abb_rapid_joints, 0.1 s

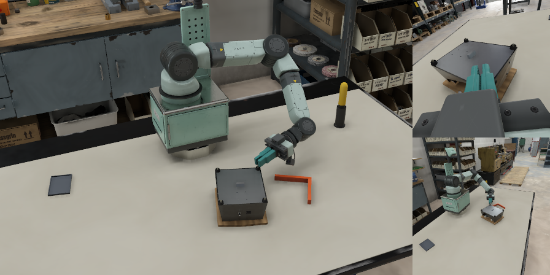R joints -89 89 -50 96 -7 64 130, 357 133 122, 32 -93 -16, -94 -33 0, 6. Camera 1723 -533 1198, -79 28 -54, 35 94 -3
MoveAbsJ [-89.4,88.6,-50.2,96.1,-7.3,63.7,130.0], vmax, fine, tool0;
g_MoveTo 6.3;

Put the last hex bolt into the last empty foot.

MoveAbsJ [-89.5,88.6,-50.2,96.1,-7.2,63.7,130.0], vmax, fine, tool0;
g_MoveTo 3.7;
